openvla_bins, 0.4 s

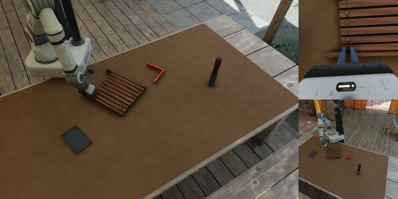R -335 -35 1363, 18 33 93, 87 39 -31, 13. Base. Camera 1849, 1 -62 -78

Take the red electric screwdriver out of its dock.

128 125 124 128 128 128 30 128 128 128
